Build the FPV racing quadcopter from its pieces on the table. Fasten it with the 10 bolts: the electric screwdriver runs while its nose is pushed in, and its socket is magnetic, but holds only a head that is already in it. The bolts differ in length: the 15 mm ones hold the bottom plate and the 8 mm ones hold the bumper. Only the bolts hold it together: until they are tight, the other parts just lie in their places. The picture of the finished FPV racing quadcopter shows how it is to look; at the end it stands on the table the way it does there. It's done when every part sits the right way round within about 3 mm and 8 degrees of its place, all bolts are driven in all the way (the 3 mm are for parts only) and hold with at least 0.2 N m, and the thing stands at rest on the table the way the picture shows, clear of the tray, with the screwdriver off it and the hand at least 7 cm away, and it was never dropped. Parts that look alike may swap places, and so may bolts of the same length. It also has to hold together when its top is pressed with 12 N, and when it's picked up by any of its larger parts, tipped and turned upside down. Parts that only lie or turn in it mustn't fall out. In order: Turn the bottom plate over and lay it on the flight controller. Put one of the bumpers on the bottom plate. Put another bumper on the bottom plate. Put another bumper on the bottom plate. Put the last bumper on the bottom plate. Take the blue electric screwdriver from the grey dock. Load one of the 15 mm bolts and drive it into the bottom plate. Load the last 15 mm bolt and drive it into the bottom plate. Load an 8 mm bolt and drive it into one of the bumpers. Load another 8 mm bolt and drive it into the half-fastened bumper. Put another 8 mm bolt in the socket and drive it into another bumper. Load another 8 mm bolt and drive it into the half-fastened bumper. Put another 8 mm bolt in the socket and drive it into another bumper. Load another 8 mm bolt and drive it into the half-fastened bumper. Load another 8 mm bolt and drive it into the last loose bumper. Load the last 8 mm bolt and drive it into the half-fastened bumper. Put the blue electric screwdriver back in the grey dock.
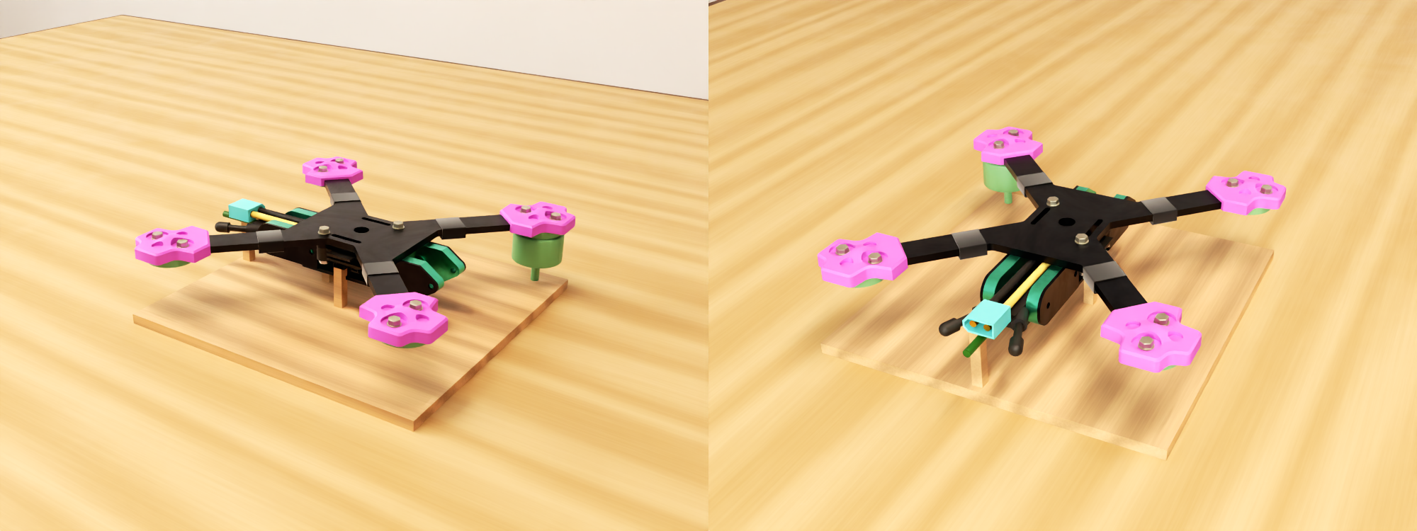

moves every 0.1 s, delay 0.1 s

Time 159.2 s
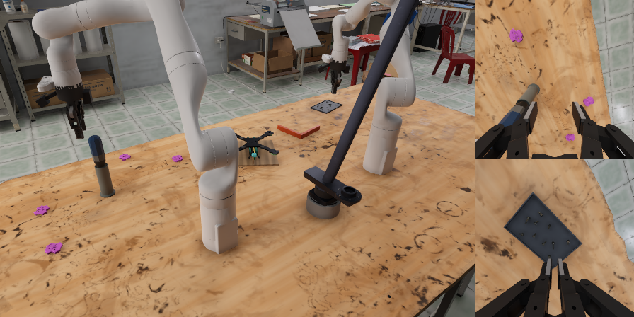C532 R616660658499600500500500600009e634541591 L372632487500600499471501596054e448534486

L476517465500485500500
L477524466500485500500
L477527464500484501500
L480532466500485500500
L481533466500485501500e471522497
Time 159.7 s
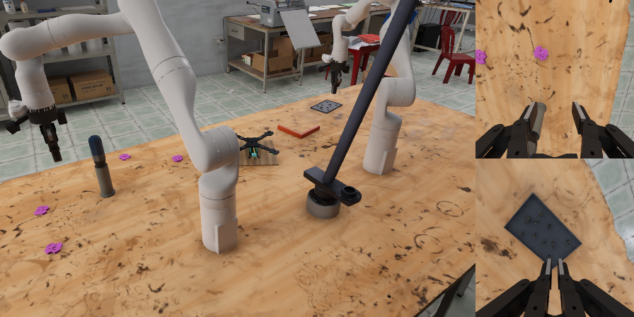C532 R616660658499600500500500600009e633541591 L359642468501600499445501584054e433541484

L483534469500486501500
L486532475500488501500
L489527481500491500500
L492523486500494500500
L495517492500497501500
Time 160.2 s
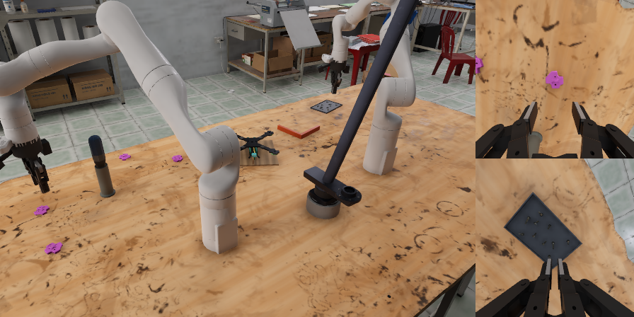C532 R616660658499600500500500600009e633541591 L351659453501600499427501568054e419552481

L497513495500498501500
L499509500
L500505501
L500502501
L500501500
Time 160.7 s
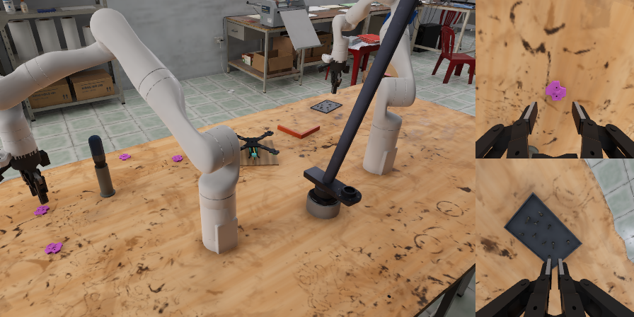C532 R616660658499600500500500600009e633541591 L349665451501600500425501566054e415556481

hold
hold
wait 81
L500501500
L500503500
L500506500
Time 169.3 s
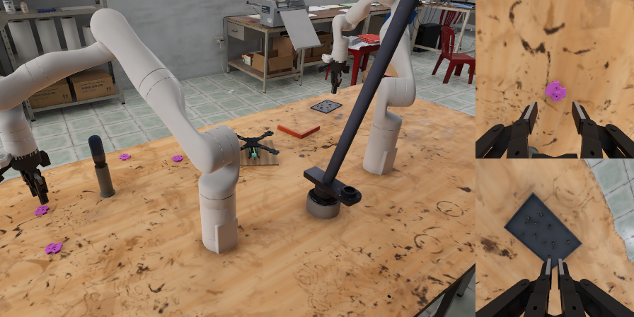C532 R616660658499600500500500600009e634541591 L349666451500600500425500566054e415556481

L499510499
L498513499
L498514499e495511503
L498513500
L499511500
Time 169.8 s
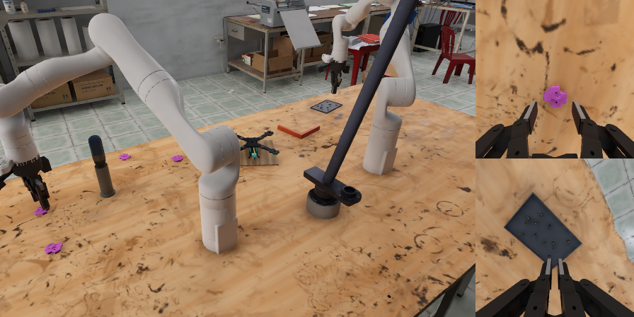C532 R616660658499600500500500600009e633541591 L349671450501600500425501566054e413559481

L500509500
L500505500
L501503499
hold
L500501500
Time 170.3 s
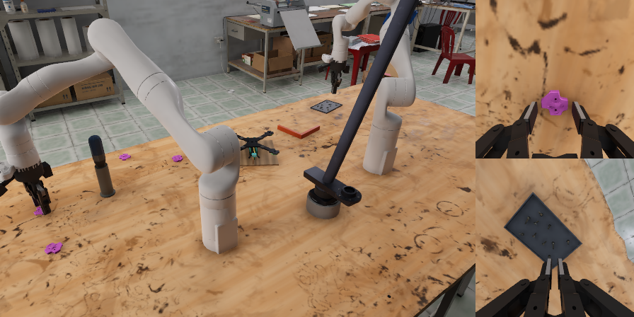C532 R616660658499600500500500600009e633541591 L349675450500600500425501566054e412562482

hold
L500500501500500500460
L500500500500500500460
L500500500500500500460
L500501500500500500490
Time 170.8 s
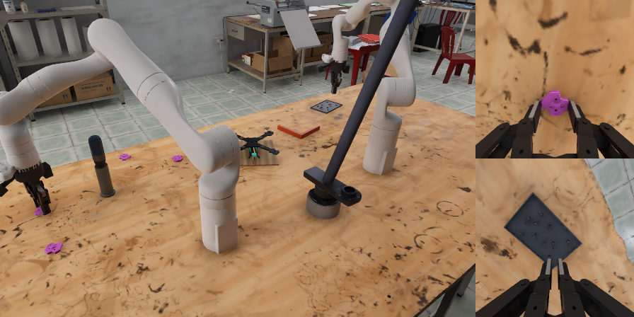C532 R616660658499600500500500600009e633541591 L349675450500600500425500566041e412562482

L500500500500500500490
L500500500500500500490
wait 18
L500497500
L500493501
L501487502
L503482505
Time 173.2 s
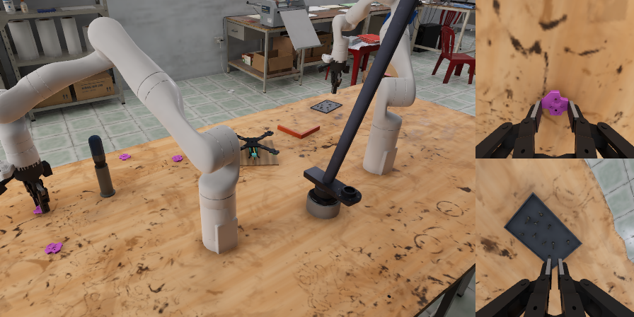C532 R616660658499600500500500600009e634541591 L349674450500600500425500566040e413561482

L505477508499501500500
L508474513499502500500
L512468519499503501500
L516464524498504501500e531481513
L517462529498505501500
